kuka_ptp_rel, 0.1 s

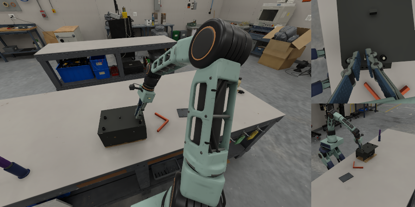R joints 36 30 37 102 6 56 -99, 501 50 186, -3 39 -92, 100 6 0, 15. Torso joints 305. Base. Camera 0 108 691, 72 -25 -65, -32 -95 0

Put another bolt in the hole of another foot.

PTP_REL {A1 3.46, A2 3.26, A3 1.53, A4 -1.00, A5 3.26, A6 1.85, A7 -4.28}
GRIP(13.9)
